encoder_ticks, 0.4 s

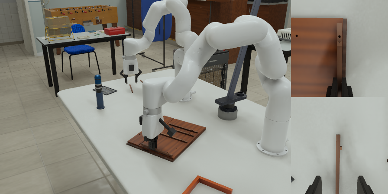R joints -7 1 -53 148 2 31 46, 249 -656 61, 0 0 -100, -95 31 0, 56. L joints 33 23 -5 119 2 38 142, 514 91 48, 1 1 -100, 90 43 1, 6. Camera 1018 978 688, -44 -81 -39, -88 48 -3
1968,2063,1448,3730,2074,2405,2575,56,2425,2313,1987,3399,2076,2477,3661,6

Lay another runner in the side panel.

1968,2063,1448,3730,2073,2405,2575,56,2425,2323,1986,3394,2078,2476,3665,0
